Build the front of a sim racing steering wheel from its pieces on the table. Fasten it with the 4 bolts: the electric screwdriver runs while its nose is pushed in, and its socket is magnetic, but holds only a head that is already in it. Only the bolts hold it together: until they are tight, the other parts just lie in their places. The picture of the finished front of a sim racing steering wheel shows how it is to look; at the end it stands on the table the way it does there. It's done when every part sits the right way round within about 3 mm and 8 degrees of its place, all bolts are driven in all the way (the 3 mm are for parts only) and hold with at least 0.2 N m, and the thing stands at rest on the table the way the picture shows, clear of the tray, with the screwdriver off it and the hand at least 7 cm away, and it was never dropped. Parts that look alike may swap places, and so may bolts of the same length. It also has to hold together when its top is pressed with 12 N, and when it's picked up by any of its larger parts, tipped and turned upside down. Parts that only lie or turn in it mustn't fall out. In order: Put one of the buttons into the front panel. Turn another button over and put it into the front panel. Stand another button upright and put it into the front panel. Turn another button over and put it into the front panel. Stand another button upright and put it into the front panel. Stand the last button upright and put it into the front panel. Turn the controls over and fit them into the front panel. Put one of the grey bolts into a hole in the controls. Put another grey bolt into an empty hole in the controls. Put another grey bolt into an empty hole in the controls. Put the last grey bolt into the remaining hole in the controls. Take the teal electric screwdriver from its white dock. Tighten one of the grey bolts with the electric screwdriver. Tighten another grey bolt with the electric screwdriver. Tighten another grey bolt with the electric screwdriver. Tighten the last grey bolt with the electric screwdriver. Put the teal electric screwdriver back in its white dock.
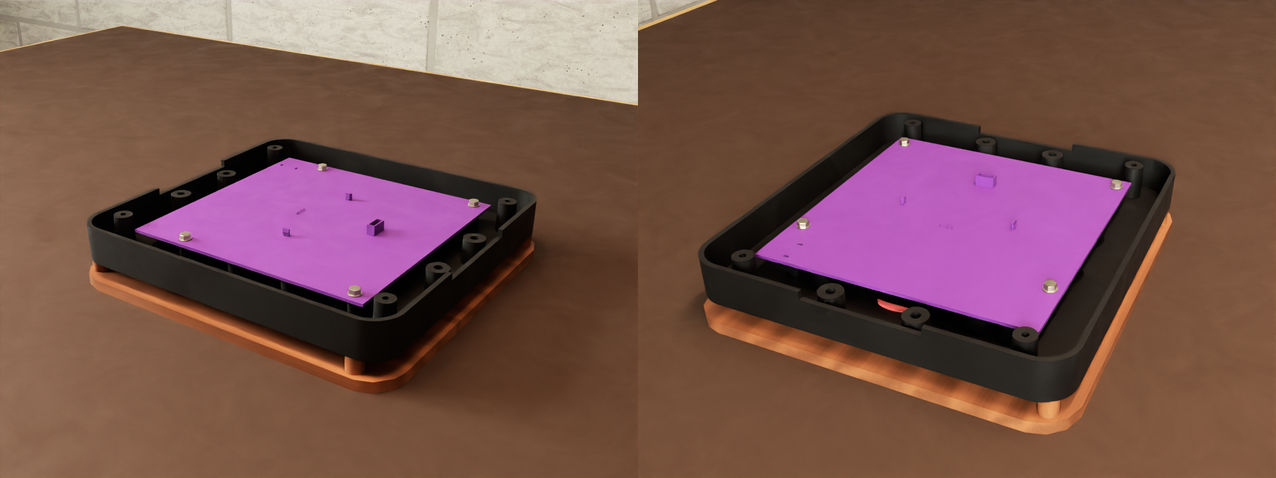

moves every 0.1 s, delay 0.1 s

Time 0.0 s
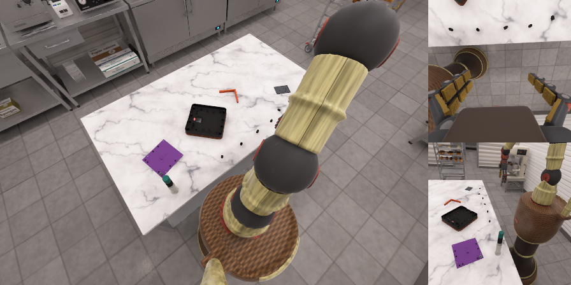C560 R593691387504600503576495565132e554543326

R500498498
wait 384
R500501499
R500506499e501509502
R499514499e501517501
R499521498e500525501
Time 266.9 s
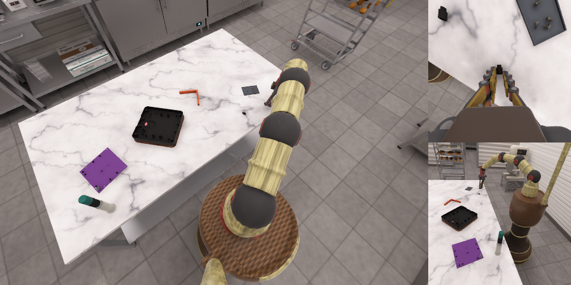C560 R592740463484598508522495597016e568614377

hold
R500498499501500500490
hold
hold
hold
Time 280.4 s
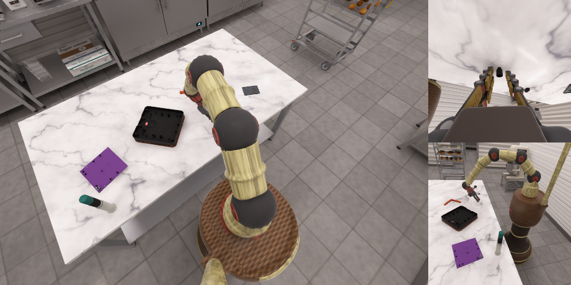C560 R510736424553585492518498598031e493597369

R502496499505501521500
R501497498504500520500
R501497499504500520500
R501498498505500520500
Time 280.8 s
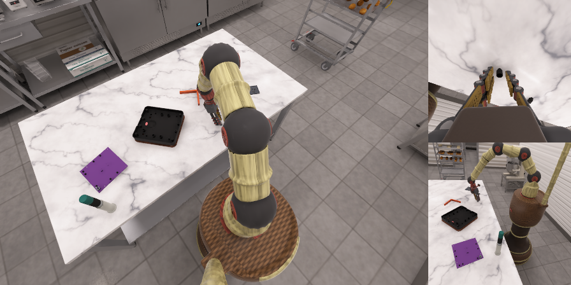C560 R509736424527596498519497598031e504586366

R502498498505500519479
R502498498503500515500
R501497499502500510500
R499498499501500505500
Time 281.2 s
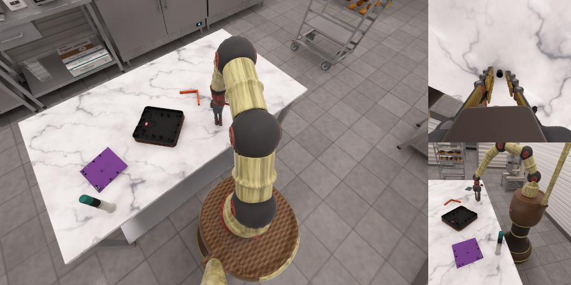C560 R509737424504600504520496598031e514580364

hold
R500499498500500501500
hold
hold
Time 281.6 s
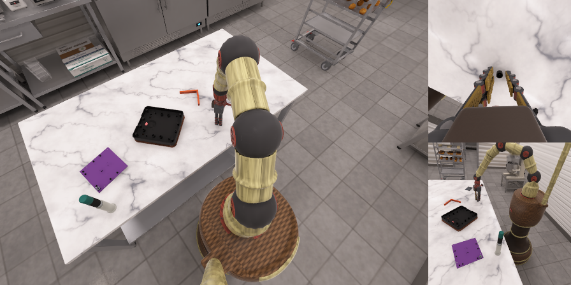C560 R509737424501600504520496598031e516579364

hold
hold
hold
R499498499500500500493
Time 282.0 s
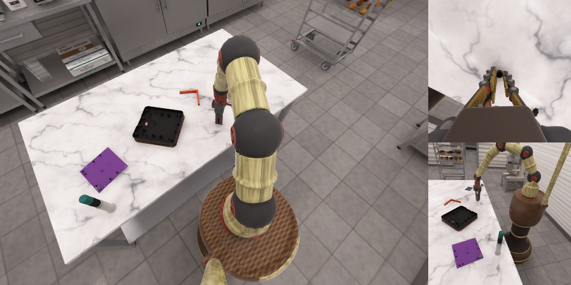C560 R509737424501600504521496598015e516579364

hold
hold
hold
hold
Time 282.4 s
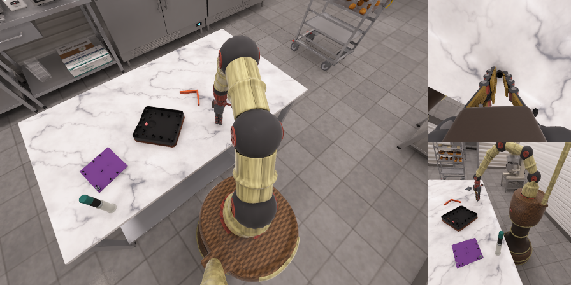C560 R509737424501600504521496598015e516579364

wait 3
R500497499
R500494499
R500490499
R500485499
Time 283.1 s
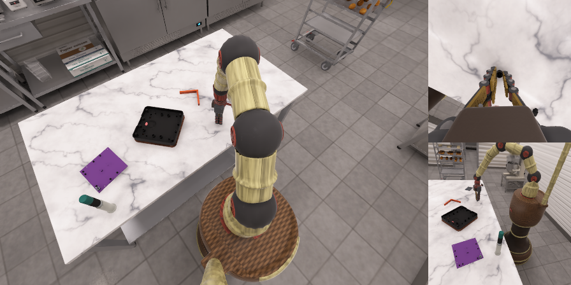C560 R509736424501600504521496598015e516579364

R495480499500499500500
R487476499500498500500
R474474499500497499500
R462474501500497499500
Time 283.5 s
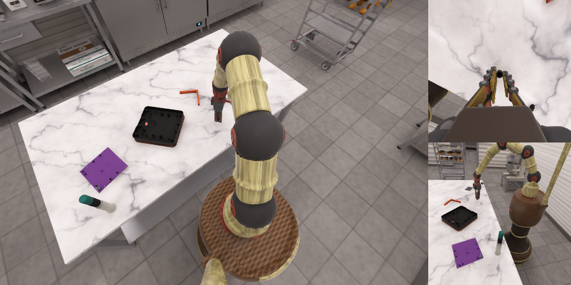C560 R507729424500600504519496598015e515574361

R453476502500496500500
R448480504500496501500
R446483505500495501500
R445485504499495501500
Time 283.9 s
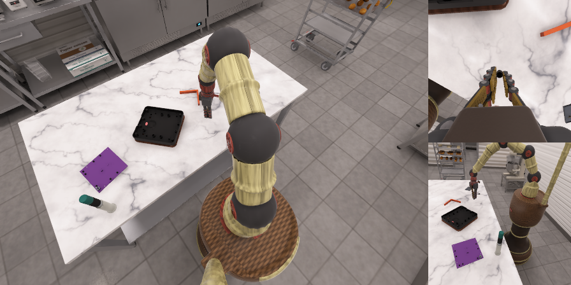C560 R490720425501600505514495599015e506570358

R445488502500495501500
R444489502500496501500
R444492501500496500500
R443493504500495501500
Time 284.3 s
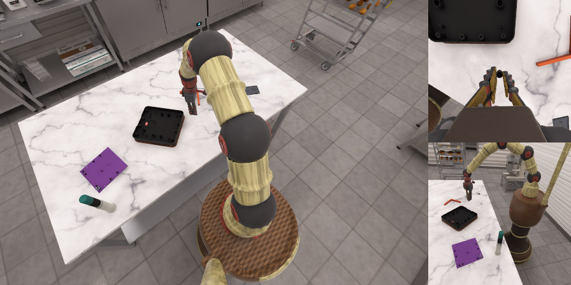C560 R468716427501600504508496600015e496572357

R445496504500495501500
R447498504501495501500
R447498503501496501500
R443497503501496501500
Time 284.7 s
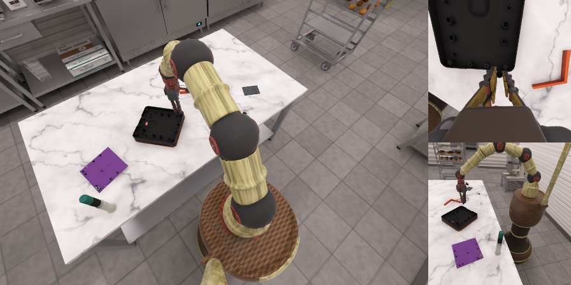C560 R446715429501600504501496600015e484578357

R441498504500495501500
R440502504500495501500
R444507504500495501500
R448512503501496501500
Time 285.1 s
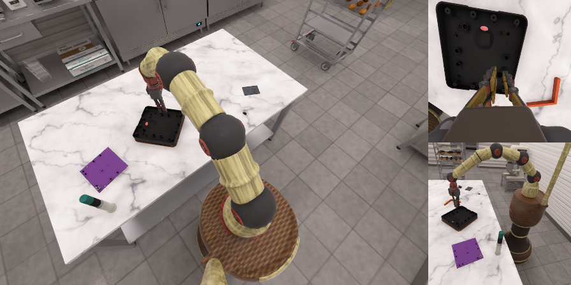C560 R422715431501600504494496600015e472588358

R455517502501496501500
R462520501501496501500
R473521500
R485520500
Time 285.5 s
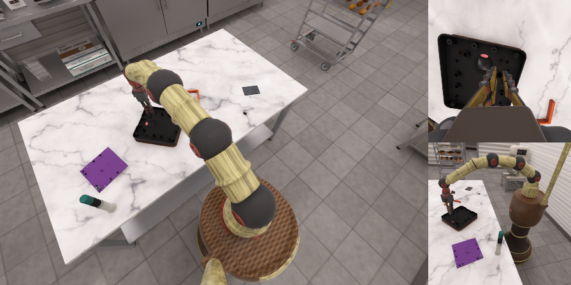C560 R403721432501600504489496599015e462603359

R495517500
R500511500500499501500
R502505500
hold
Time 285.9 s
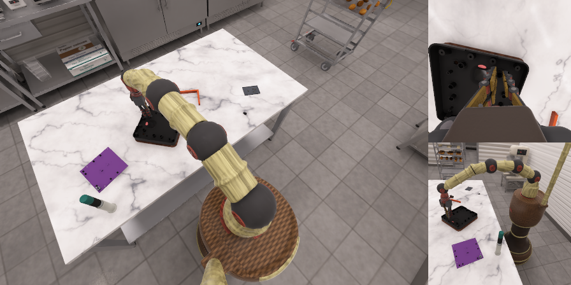C560 R399729432500600504488496599015e459611360

hold
hold
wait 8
R502499500
R503500500
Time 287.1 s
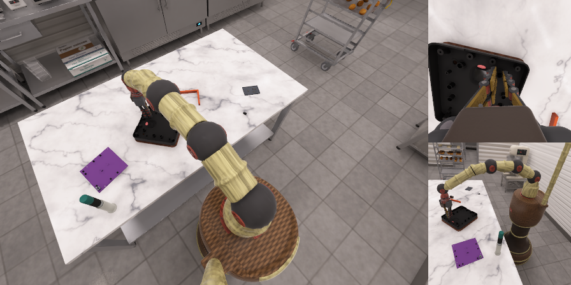C560 R399730432500600504487496599015e459612360

R504501500
R503500499
R502500499
R502500499
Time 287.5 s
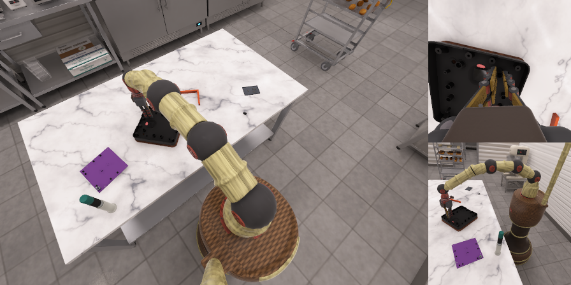C560 R399731432500600504487496599015e459612360

R502501500
R501500501
R500500500
R500501499
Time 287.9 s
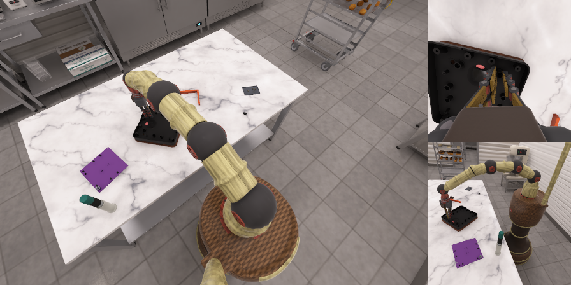C560 R399731433500600504487496599015e459613360

R501501497
hold
R502500497
R503501497
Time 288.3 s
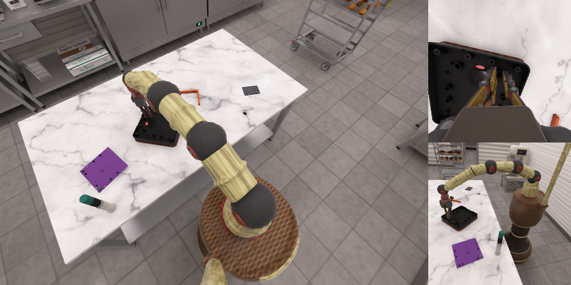C560 R399732433500600504487496599015e459613360

R504501498
R504501499500500500500
R503501500
R502501500
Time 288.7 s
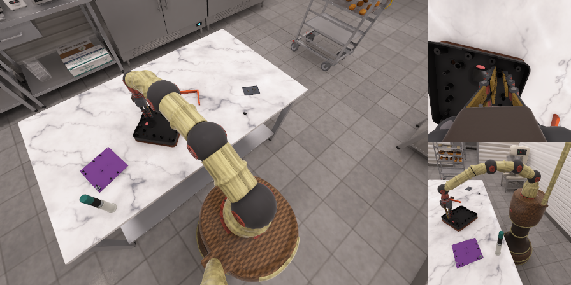C560 R399731433499600504487496599015e459613360

hold
R501501499
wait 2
R502500498
hold
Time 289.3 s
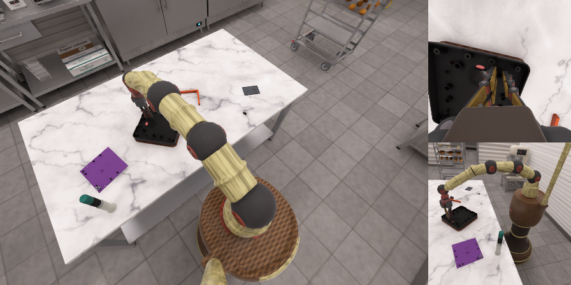C560 R399731433500600504487496599015e459614361

hold
hold
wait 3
R503501498
hold
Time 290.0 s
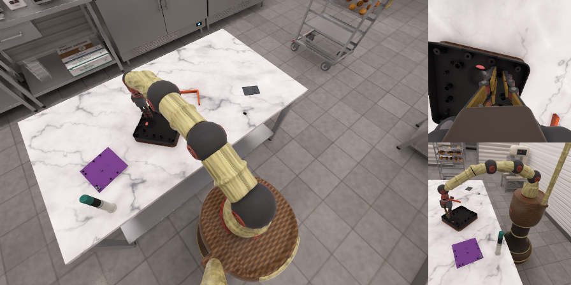C560 R399731433500600505487495599015e459613360

R504500498
R504500499
R503500500
R501499501
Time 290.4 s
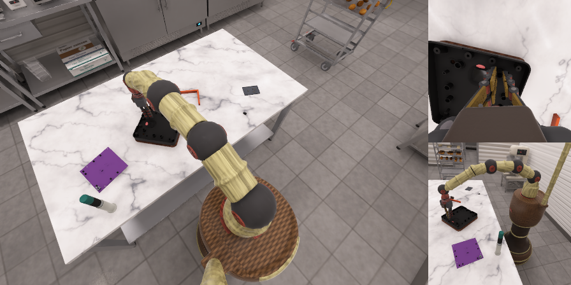C560 R400732432500600504487496599015e459613360

R500498501
R499498500
R499499500
R499499499
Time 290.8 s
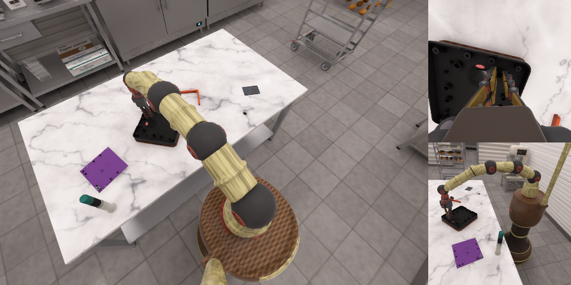C560 R399732433500600504487496599015e459614361

R499499498
hold
R501499498
hold
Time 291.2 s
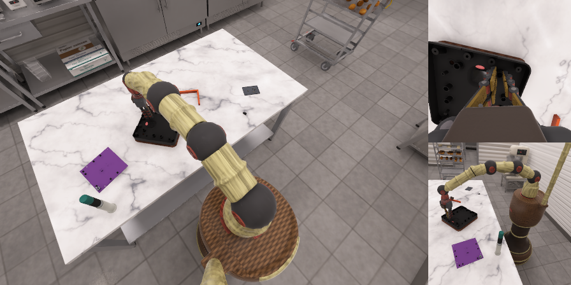C560 R399733432500600504487496599015e459614360

R502499498
hold
R502499499
hold
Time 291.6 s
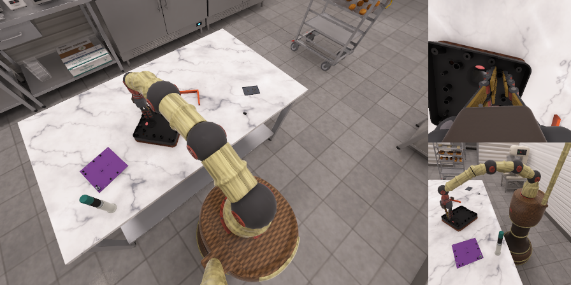C560 R399733432500600505487495599015e459613360

R501499499
hold
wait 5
R501499499
R502500498
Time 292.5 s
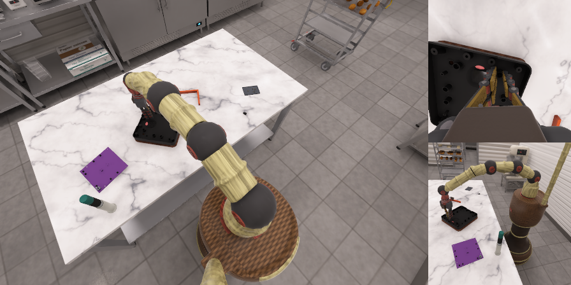C560 R399733432500600504487496599015e459614360

R502501498
R502502499
hold
R501498499
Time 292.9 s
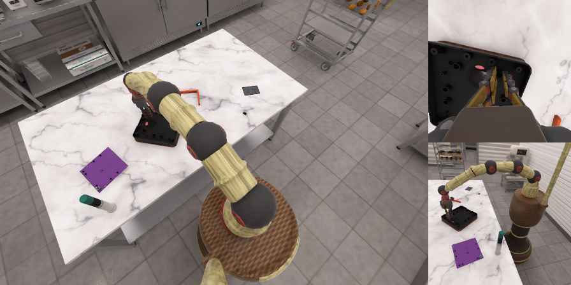C560 R399733433500600505487495599015e459614360

hold
hold
hold
hold
hold
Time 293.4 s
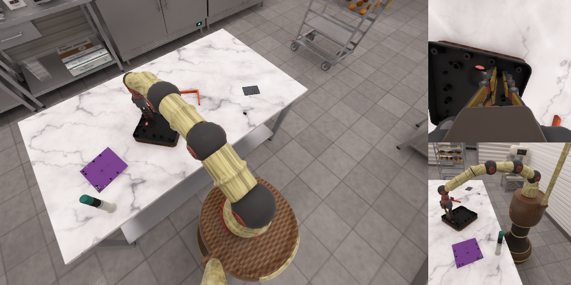C560 R399733432500600504487496599015e459614360

hold
R502499498
hold
R503500498
hold
R503500499
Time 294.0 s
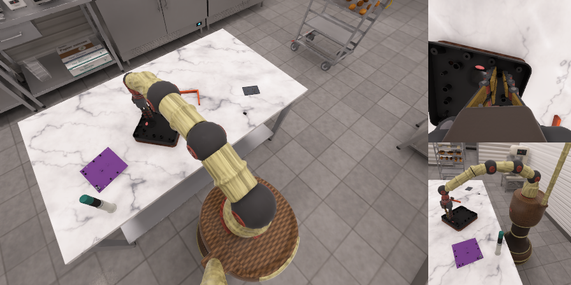C560 R399733432499600505487495599015e459613360

R502501499
hold
R501501498
hold
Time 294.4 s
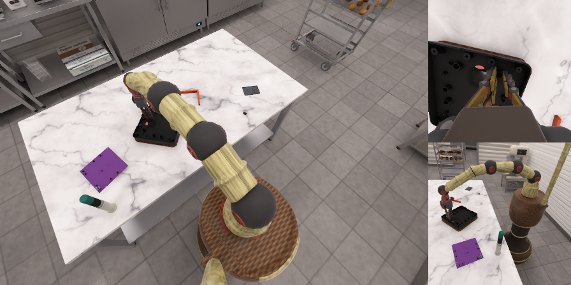C560 R399733433499600504487495599015e459614360

R502501498
hold
R503500498
hold
hold
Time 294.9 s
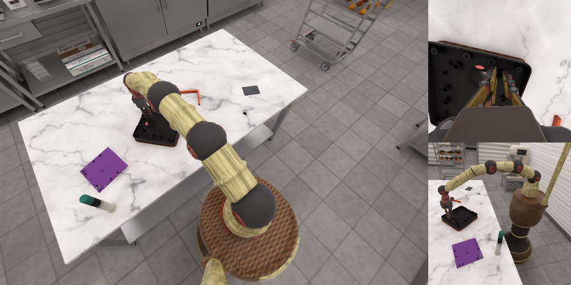C560 R399733432499600505487495599015e459614360

R502501498
hold
hold
hold
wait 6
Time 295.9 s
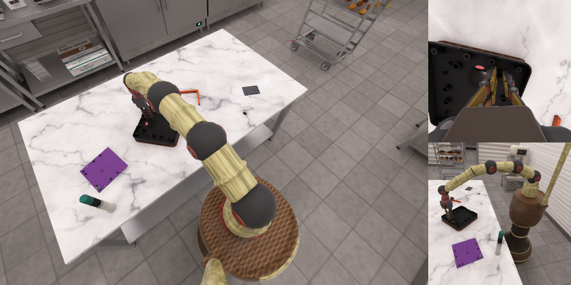C560 R399733432499600505487495599015e459614360

hold
hold
R501500498
R500500498
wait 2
R500500497
hold
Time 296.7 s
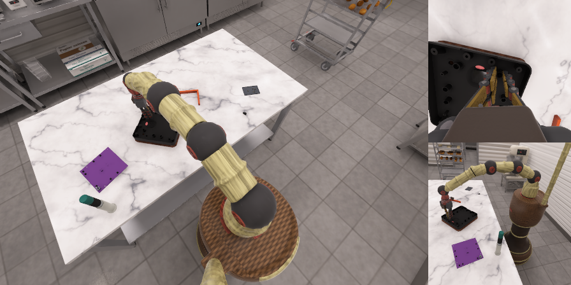C560 R399733432500600505487495599015e458614360

R501500497
R502500498
hold
R502501499
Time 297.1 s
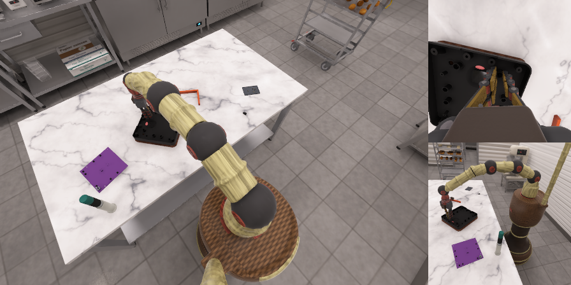C560 R399733432500600505487495599015e459614360

hold
R501500499
R500500499
hold
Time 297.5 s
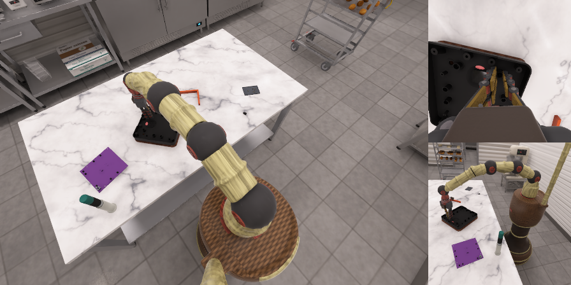C560 R399733433500600504487496599015e459614360

R500501498
hold
R501500498
hold
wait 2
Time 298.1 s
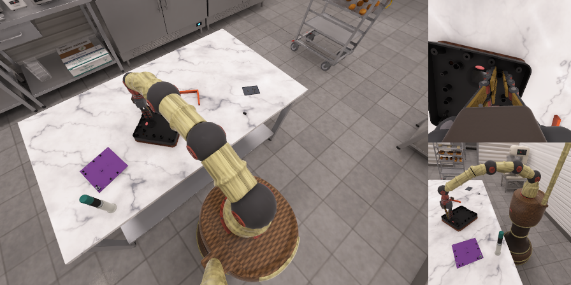C560 R399733432500600505487495599015e459614360

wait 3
R500500498
R499500497
hold
R500500496
R501500496
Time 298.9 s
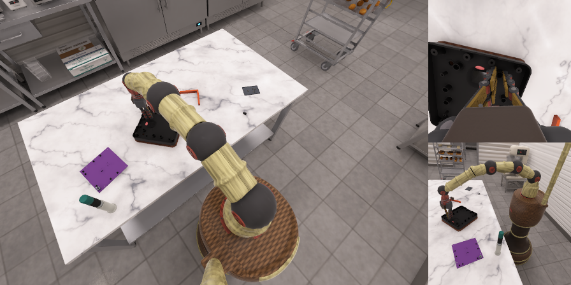C560 R398733432500600505487495599015e458614360

R502500496
R503500496
R504501497
hold
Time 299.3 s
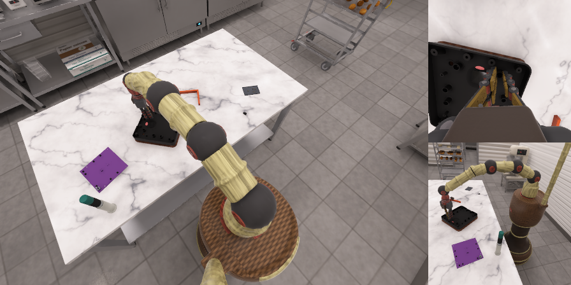C560 R399733432499600505487495599015e459613359

R504501498
R504501499
R504501500
hold
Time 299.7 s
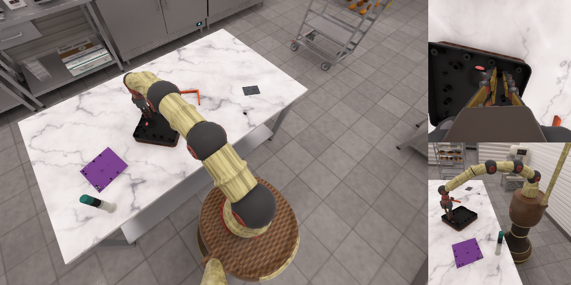C560 R399733432499600505487495599015e459613360

R503501501
R502501501
hold
R501501501
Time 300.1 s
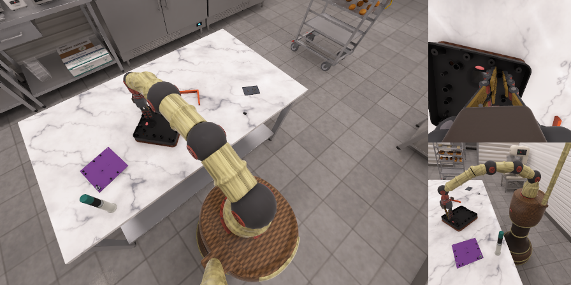C560 R399733433499600504487496599015e459615361

R500501500
R500500500
R500500499
hold
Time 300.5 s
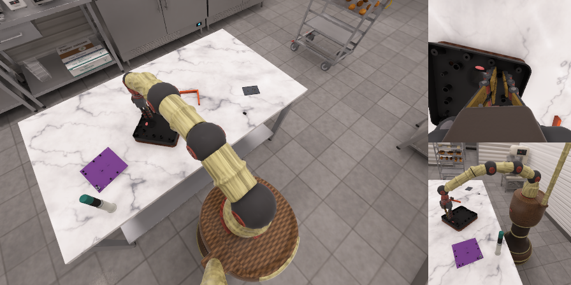C560 R398733433500600504487496599015e458615361

R501500498
R502500498
hold
R503500499
